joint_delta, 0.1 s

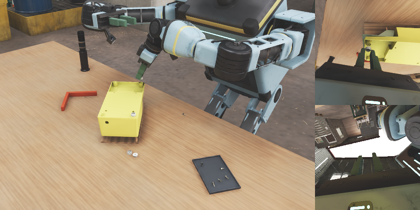R joints 117 51 -70 97 -11 45 -73, 537 -94 387, 1 100 8, -100 1 -1, 28. L joints 124 0 -85 99 -104 75 -139, 436 -161 148, 21 -37 -91, 86 50 0, 16. Torso joints 329. Base. Camera 1160 668 656, -61 -61 -51, -71 70 0

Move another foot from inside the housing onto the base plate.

R500500500499500501500500 L492500491502490493503495 B500500500
